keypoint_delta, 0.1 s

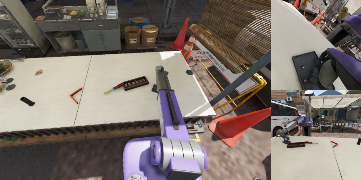R 261 890 636, -1 100 -1, 17 -1 -98, 0, tips 17 36 104, 19 60 104, 6 36 87, -9 32 78, -18 32 70. Base. Head -5 54. Camera 1653, 0 81 59, 100 0 0

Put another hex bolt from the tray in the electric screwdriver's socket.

R500505500499500500499500500t500500501i500500501m500500500r500499499l501500500 B500500500
